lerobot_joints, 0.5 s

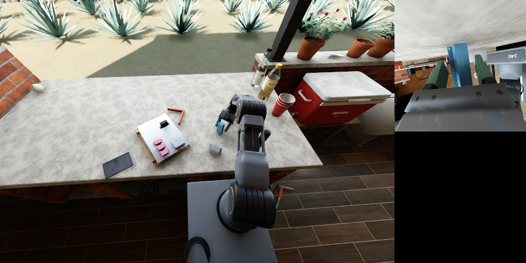R joints 13 69 61 23 100 22, 519 -30 47, -61 54 -58, -67 -75 0, 57. Torso joints 458. Base. Head -4 54. Camera 13 161 716, 59 -4 -81, -7 -100 0
{"j1.pos": 12.9, "j2.pos": 68.8, "j3.pos": 60.6, "j4.pos": 23.3, "j5.pos": 100.3, "j6.pos": 22.4, "grip.pos": 61, "t1.pos": 457.9, "forward.pos": 0.0, "left.pos": 0.0, "turn_left.pos": 0.0, "pan.pos": -3.9, "tilt.pos": 54.0}

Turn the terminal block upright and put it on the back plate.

{"j1.pos": 18.0, "j2.pos": 62.2, "j3.pos": 74.9, "j4.pos": 35.2, "j5.pos": 87.3, "j6.pos": 29.0, "grip.pos": 61, "t1.pos": 457.9, "forward.pos": 0.0, "left.pos": 0.0, "turn_left.pos": 0.0, "pan.pos": -4.1, "tilt.pos": 54.0}
